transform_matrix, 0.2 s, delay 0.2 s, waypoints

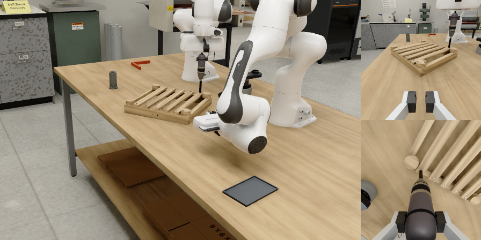R 258 -1 219, 0 1 -100, 92 -40 0, 35. L 471 392 119, -9 -100 0, -100 9 0, 12. Camera 1286 1488 658, -49 -79 -38, -86 52 3
right matrix: 0.402 0.916 0.004 0.258 0.916 -0.402 0.007 -0.001 0.008 0.001 -1.000 0.219; gripper: 0.035
left matrix: 0.000 -0.996 -0.089 0.471 0.003 0.089 -0.996 0.392 1.000 0.000 0.003 0.119; gripper: 0.012

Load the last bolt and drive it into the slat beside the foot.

right matrix: 0.402 0.916 0.004 0.257 0.916 -0.402 0.009 -0.002 0.010 0.000 -1.000 0.216; gripper: 0.000
left matrix: -0.008 -0.996 -0.090 0.471 0.002 0.090 -0.996 0.391 1.000 -0.008 0.001 0.120
